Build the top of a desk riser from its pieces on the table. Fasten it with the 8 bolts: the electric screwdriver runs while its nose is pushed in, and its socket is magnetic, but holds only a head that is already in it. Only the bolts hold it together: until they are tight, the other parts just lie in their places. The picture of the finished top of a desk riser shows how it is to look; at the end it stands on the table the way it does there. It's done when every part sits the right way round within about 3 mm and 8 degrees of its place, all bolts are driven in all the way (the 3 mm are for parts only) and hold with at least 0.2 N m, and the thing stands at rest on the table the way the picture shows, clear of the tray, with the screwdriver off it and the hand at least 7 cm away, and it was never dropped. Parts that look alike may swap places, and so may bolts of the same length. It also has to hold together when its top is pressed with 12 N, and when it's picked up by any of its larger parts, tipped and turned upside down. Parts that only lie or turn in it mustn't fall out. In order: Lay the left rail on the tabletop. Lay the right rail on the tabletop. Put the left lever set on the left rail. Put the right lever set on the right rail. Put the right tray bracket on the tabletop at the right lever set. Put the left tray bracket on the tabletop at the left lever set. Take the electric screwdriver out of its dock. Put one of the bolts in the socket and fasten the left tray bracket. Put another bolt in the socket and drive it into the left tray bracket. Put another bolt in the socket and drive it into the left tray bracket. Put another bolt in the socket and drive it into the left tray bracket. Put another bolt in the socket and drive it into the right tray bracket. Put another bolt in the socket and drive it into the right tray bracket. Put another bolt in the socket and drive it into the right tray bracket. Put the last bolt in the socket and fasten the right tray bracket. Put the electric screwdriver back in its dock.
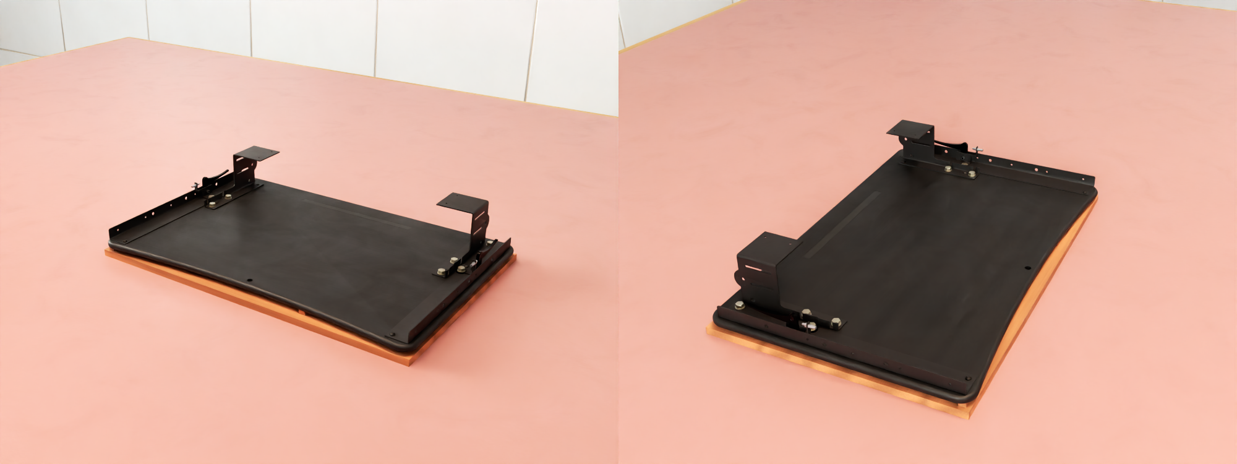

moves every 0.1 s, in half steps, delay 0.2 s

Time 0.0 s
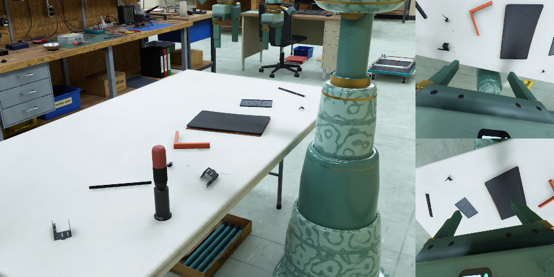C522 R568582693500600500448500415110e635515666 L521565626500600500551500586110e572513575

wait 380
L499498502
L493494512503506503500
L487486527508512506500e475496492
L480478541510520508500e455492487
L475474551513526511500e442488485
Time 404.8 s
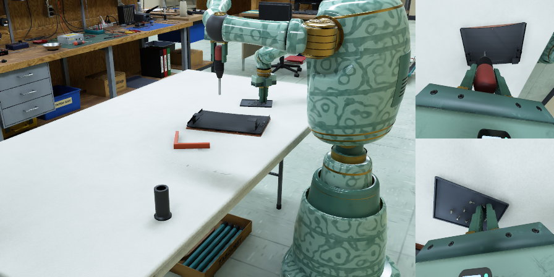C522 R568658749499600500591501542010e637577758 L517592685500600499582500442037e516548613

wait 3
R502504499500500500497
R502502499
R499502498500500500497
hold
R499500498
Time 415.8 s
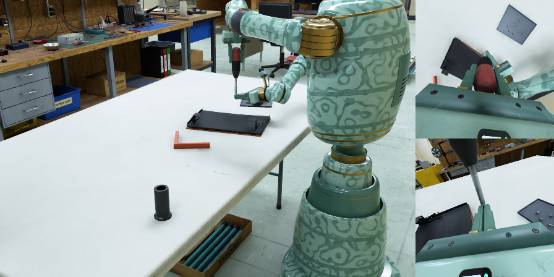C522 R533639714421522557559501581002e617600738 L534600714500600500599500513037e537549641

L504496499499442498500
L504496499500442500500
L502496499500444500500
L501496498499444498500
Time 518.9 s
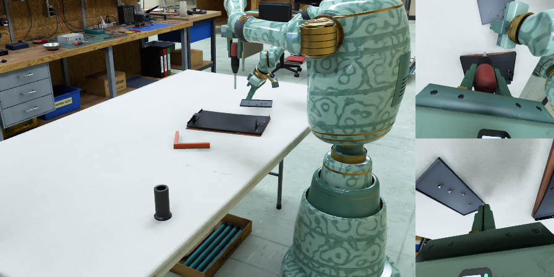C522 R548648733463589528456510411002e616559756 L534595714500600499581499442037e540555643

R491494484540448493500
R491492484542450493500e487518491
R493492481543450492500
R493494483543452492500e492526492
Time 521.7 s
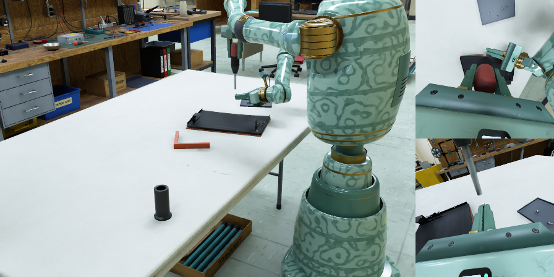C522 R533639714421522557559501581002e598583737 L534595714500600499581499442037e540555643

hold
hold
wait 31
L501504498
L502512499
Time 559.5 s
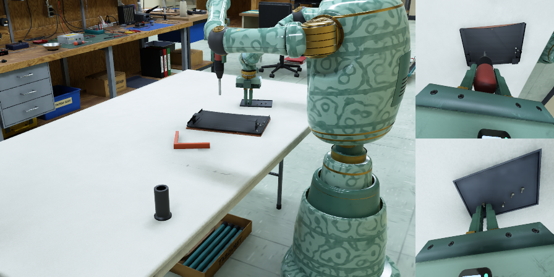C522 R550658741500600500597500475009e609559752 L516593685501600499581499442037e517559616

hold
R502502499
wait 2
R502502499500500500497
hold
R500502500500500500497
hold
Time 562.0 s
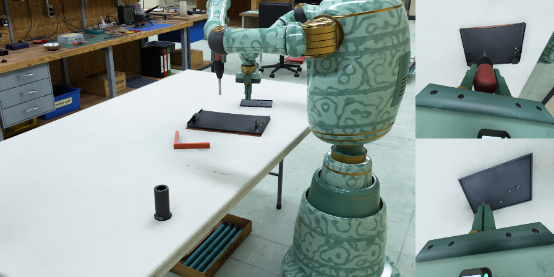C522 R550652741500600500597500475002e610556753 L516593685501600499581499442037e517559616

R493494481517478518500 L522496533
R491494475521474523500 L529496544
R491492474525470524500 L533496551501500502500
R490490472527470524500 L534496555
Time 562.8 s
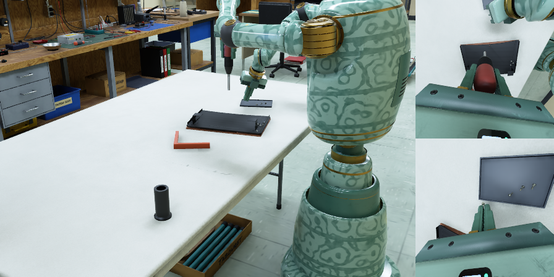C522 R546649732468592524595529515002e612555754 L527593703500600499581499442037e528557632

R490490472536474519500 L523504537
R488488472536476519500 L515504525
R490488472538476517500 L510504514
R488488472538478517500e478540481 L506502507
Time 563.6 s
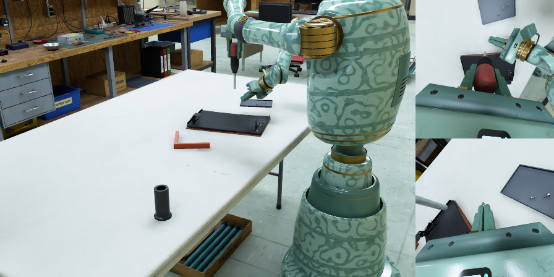C522 R541645721437562547574530561002e607570749 L533595714500600499581499442037e540556643

R492484471545486513500
R491488475541490512500
R486488481536492509500
R483490490527494507500
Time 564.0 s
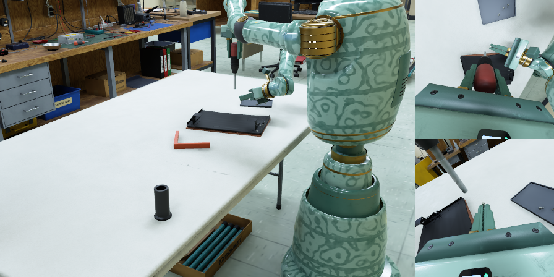C522 R539641715425536555562512577002e602579742 L533595714500600499581500442037e540555643

R481492499518496505500
R481496507509498502500
R484496509
R491498507
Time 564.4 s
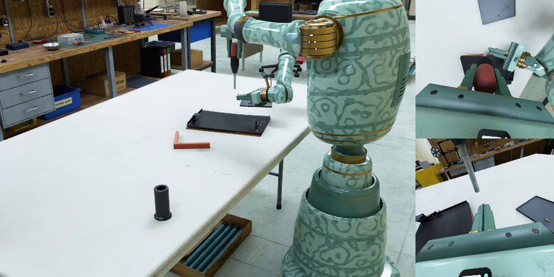C522 R535639713421523557559501581002e599584737 L533595714500600499581500442037e540555643

hold
hold
hold
hold
hold
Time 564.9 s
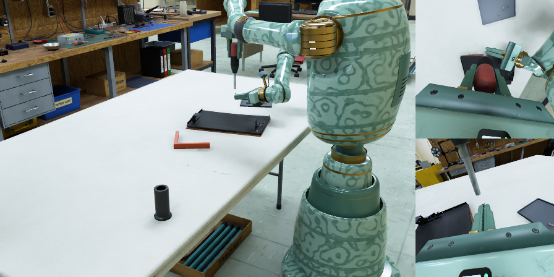C522 R533639715421523557559501581002e598582737 L533595714500600499581500442037e540555643

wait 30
L501498498
L504504499
L504512501
L504518501
L504518501
R499496498 L504512501
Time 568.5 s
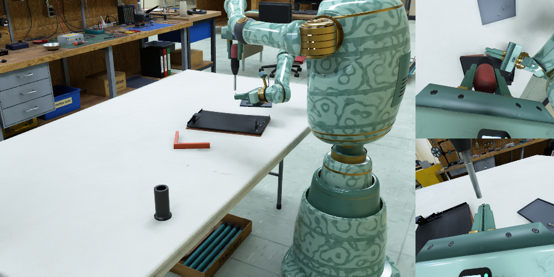C522 R533639715421523557559501581002e598582737 L534597714500600499581500442037e540557643

L502504501
L502502499
R502498499 L502502499
hold
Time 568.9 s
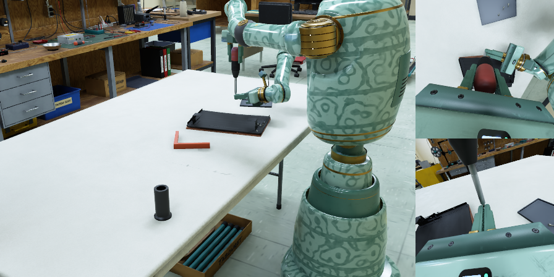C522 R533639714421523557559501581002e598582737 L534600714500600499581499442037e540558643

L500500500
hold
hold
hold
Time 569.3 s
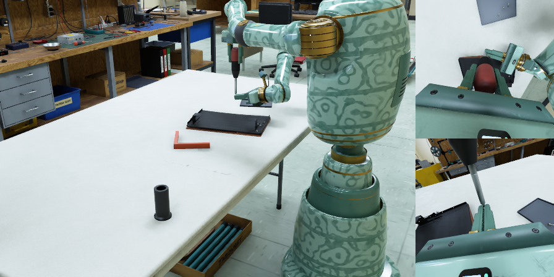C522 R533639715421523557559501581002e598582737 L534600714500600499581499442037e540559643

hold
L502500499500482500500
L502500499500460500500
L502500499501446502500
L502500499501442502500
L501500498500442500500
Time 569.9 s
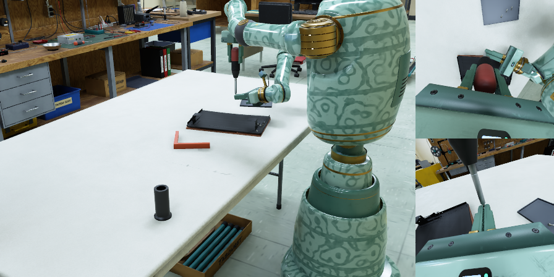C522 R533639715421523557559501581001e598582737 L534600714500600499589499454037e540558643

L501498498502442499500
L503500497502442499500
L504500499500442500500
L502500501500442500500
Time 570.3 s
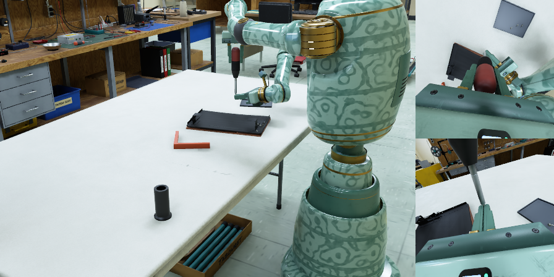C522 R533639715421523557559501581001e598582737 L534600714501600499600499490037e539557643

L502500501500442500500
L502498499502442499500
L502496499502442499500
L502496499500442500500
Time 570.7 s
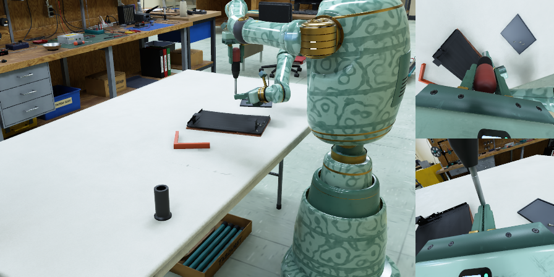C522 R533639715421523557559501581002e598582737 L534601715500600499594500533037e539555643

L502496499501442502500
L502496499502460501500
L502494499502484499500
L502494499
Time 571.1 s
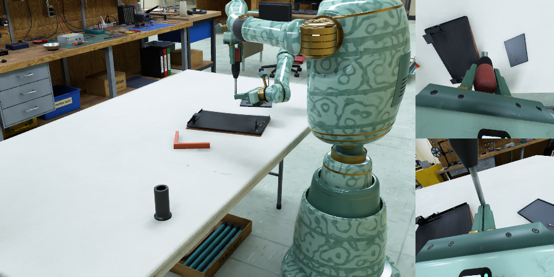C522 R533639715421523557559501581002e598582737 L534601714500600500567500574037e538554642

hold
hold
hold
hold
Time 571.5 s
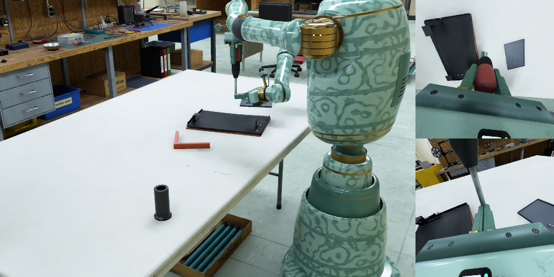C522 R533639715421523557559501581001e598582737 L534601714501600500562500579037e538554642

hold
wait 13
R500500500500500500515
hold
hold
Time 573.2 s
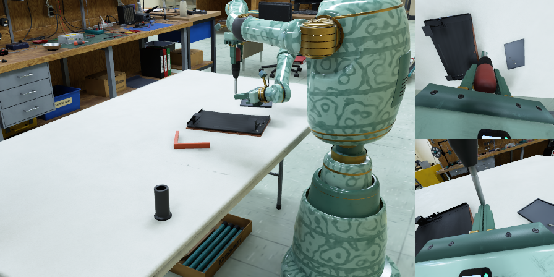C522 R533639715421523557559501581001e598582737 L534600714501600500562500578037e538554642

R501498498
hold
R507498494
R512496491
R515496486498500501500 L502494499
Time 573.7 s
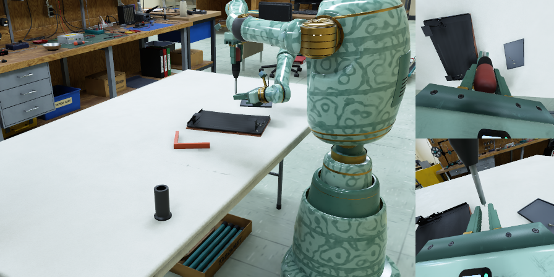C522 R533639714421523557559501581016e598582737 L534600714501600500562499578037e538554642

R515494479496500499500 L501492498
R510494468489500497500e496504495 L496490495500506500500
R501496460480502495500 L487492489500514500500
R487500454471502493500 L472494481500530500500
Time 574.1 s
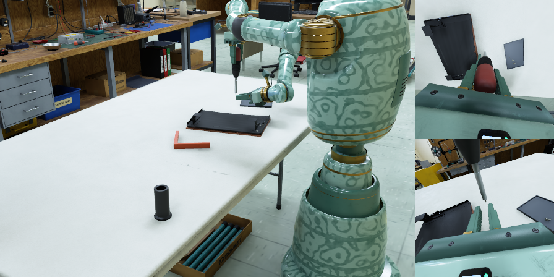C522 R536638711421525556559503581016e599584737 L534600714501600500562499578037e538553642

R476504451466504491500 L461496471500544500500
R469504446462504490500 L450496462500558500500
R466506445461504488500e472482481 L441498458501566502500
R466504445461506488500 L438500455501568502500
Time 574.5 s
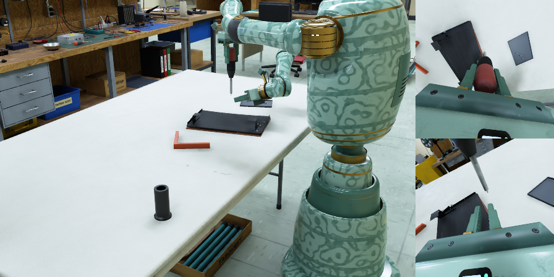C522 R533639702424539552561515578016e597584735 L529599711501600500577499564037e534554638

R467504447461508488500 L438500455498568501500
R466504445461508488500 L440498456498570501500
R464502444461508486500 L441498458500570500500
R466504445463510485500 L439496459500570500500
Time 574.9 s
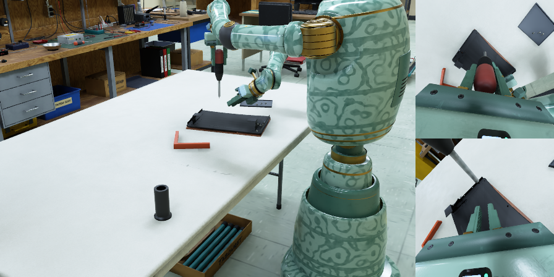C522 R525640689431561540567532567016e591581730 L514600700501600499599499513037e527558631

R469506448465510487500e480494472 L439496459500568500500e488518478
R473514456470508488500 L446500461501562502500
R480522466476506490500 L460508467501550502500
R490528478486504494500 L473518476500536500500
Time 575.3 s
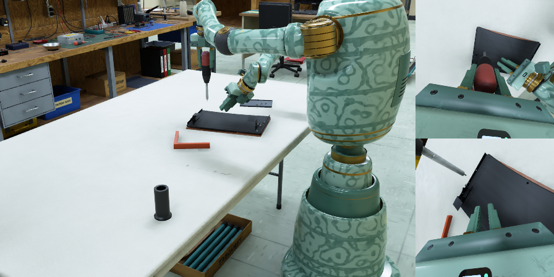C522 R518642679440575528575540553016e587581724 L503600693501600499595499468037e523562625

R497530490493502498500 L484526488500522500500
R501530496 L492532494
R504526499 L501536498
R502518499 L504534499
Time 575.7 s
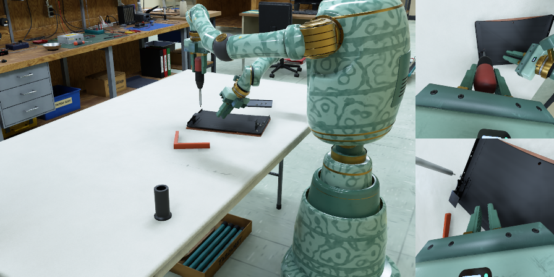C522 R515648673445581521579542545016e585583720 L496605687500600499581499442037e521566622

R502510499 L502530499
R502506499 L500522500
R502504499 L502514499
hold
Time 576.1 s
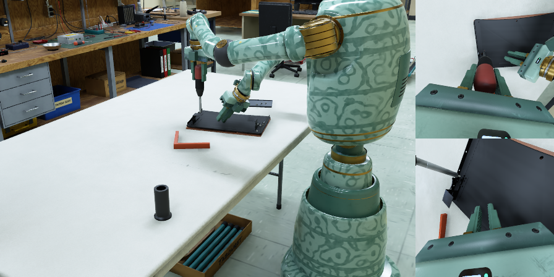C522 R515652673445581521579542545016e586585719 L496613687500600499582499442037e522571621

L500498500
hold
hold
hold
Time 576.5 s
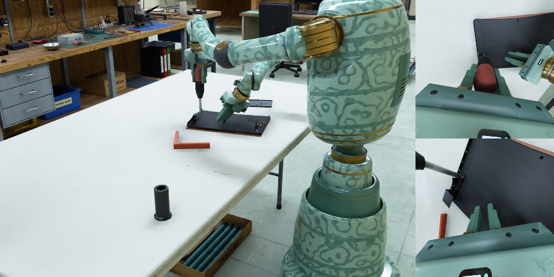C522 R515652673445581521578542546016e586585719 L496614687500600499582499442037e522572621

hold
hold
hold
hold
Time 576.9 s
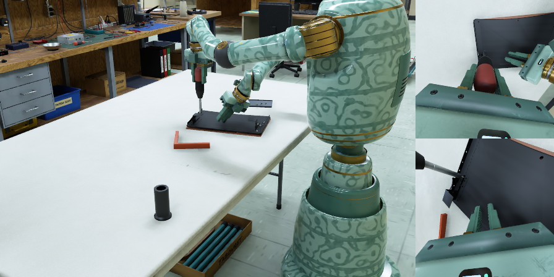C522 R515652673445581521578542546016e586585719 L496614687500600499582499442037e522572621

hold
hold
hold
hold
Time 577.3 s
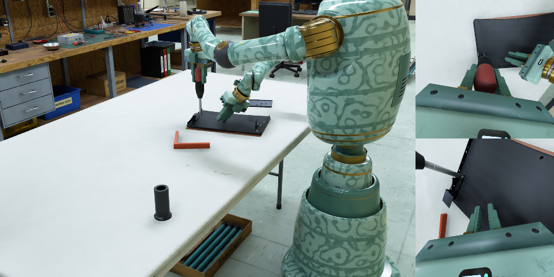C522 R515652673445581521578542546016e586585719 L496614687500600499582499442037e522572621

hold
hold
hold
hold
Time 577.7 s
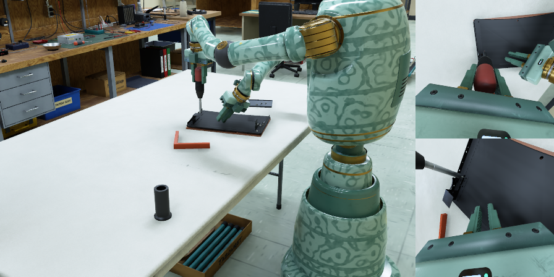C522 R515652673445581521578542546016e586585719 L496614687500600499582499442037e522572621

L500500500
L498502501
L498504501500502500500
L500506500
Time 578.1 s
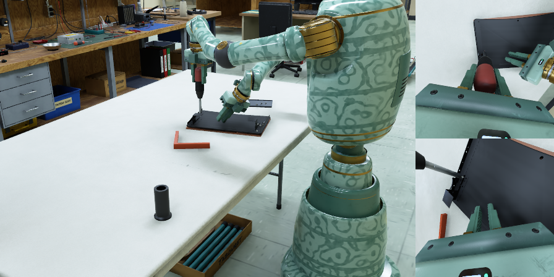C522 R515652673445581521578542546016e586585719 L496614687500600499582499442037e522572621

L500506500
L500504500
L500504500
hold
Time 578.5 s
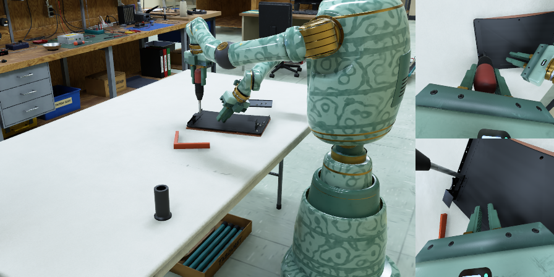C522 R515652673445581521578542546016e586585719 L496616687500600499581499441037e523573621

L500502500
L500502500
hold
hold
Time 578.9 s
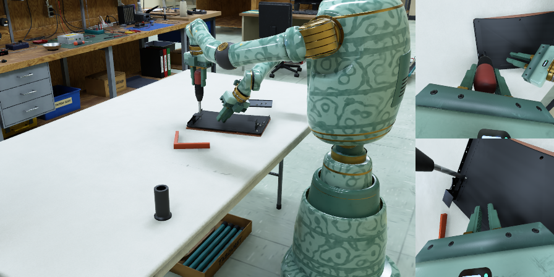C522 R515652673445581521578542546016e586585719 L496617687500600499581499442037e523573621

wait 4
L502498499
L502502499
L500506500
L500508500
L500510500
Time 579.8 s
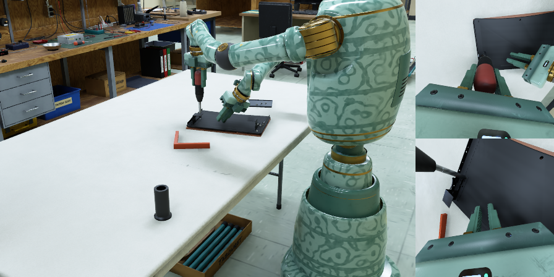C522 R515652673445581521578542546016e586585719 L496618687500600499581499441037e523574621

L500510500
L500510500
L502510499
L502510499
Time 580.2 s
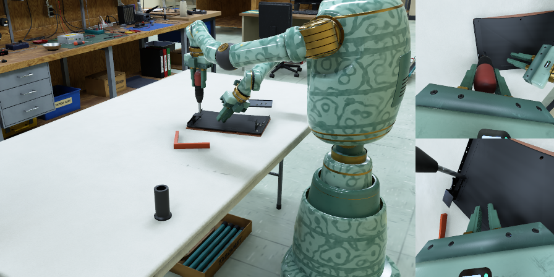C522 R515652673444580521578542546016e586585719 L496619687500600499581499441037e523574622

L502512499
hold
hold
hold
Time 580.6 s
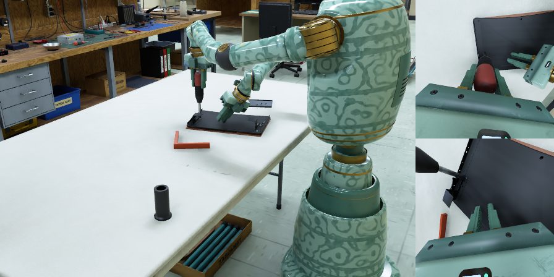C522 R515652673444580521578542546016e586585719 L496619687500600499581500441037e523574622

hold
hold
hold
hold
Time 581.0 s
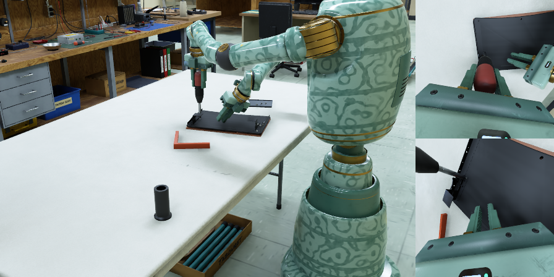C522 R515652673444580521578542546016e586585719 L496619687499600499581500441037e523574622

hold
hold
hold
hold
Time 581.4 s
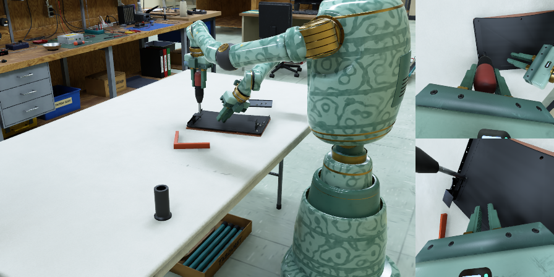C522 R515652673444580521578542546016e586585719 L496619687499600499581500441037e523574622

hold
hold
L502514499
hold
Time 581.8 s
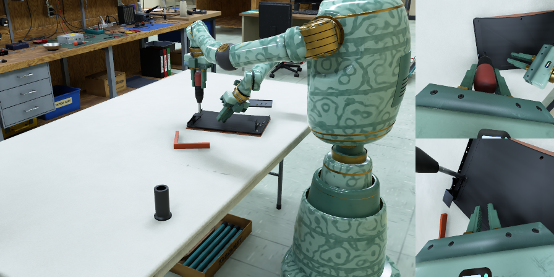C522 R515652673444580521578542546016e586585719 L496619687499600499581500441037e523574622

hold
hold
hold
hold
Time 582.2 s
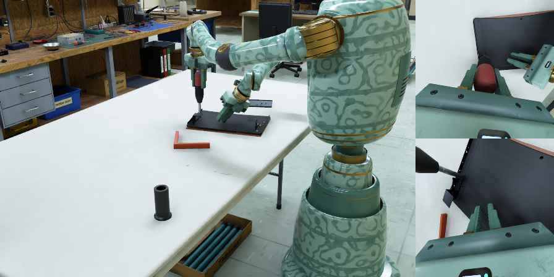C522 R515652673444580521578542546016e586585719 L496619687499600499581500441037e523574622

hold
hold
hold
hold
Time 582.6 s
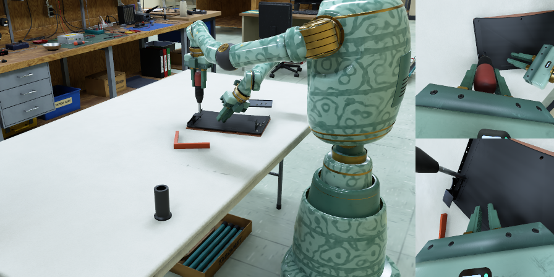C522 R515652673444580521578542546016e586585719 L496619687499600499581500441037e523574622

hold
hold
hold
hold
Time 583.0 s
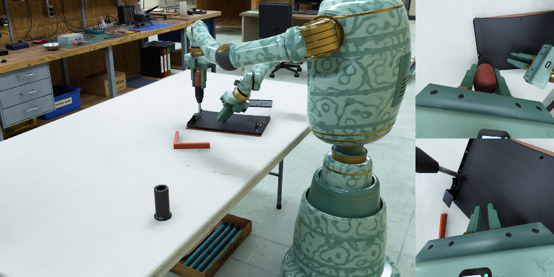C522 R515652673444580521578542546016e586585719 L496619687499600499581500441037e523574622

hold
L502512499
L502506499
L502496499
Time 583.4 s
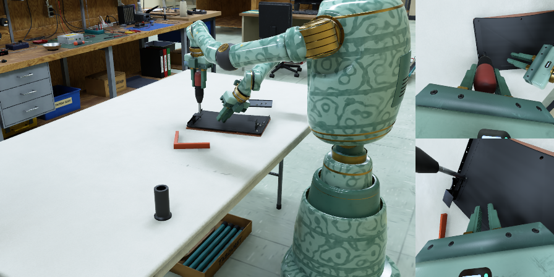C522 R515652673444580521578542546016e586585719 L496619687499600499581500441037e523574622

L502490499
L502492499
hold
hold
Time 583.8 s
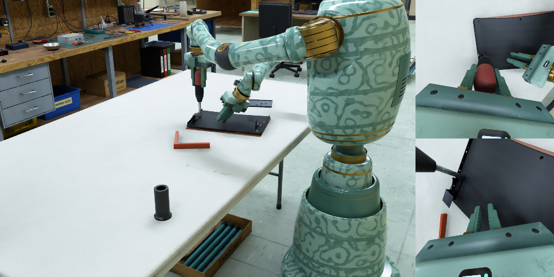C522 R515652673445580521578542546016e586585719 L496618687500600499581499441037e523574621

hold
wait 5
L501500498
L502504499
L500506500
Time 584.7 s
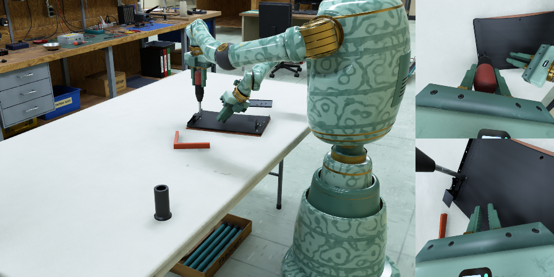C522 R515652673445581521578542546016e586585719 L496618687500600499581499441037e523574621

L500508500
L500510500
L502512499
hold
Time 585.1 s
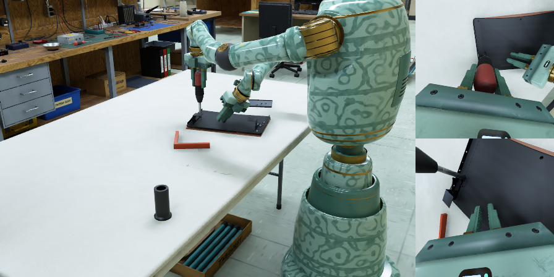C522 R515652673445580521578542546016e586585719 L496619687500600499581499441037e523574621

L500510500
L500510500
L500512500
hold
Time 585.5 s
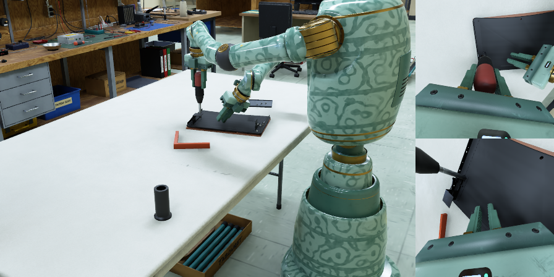C522 R515652673444580521578542546016e586585719 L496619687500600499581499441037e523575621

hold
hold
hold
L502512499
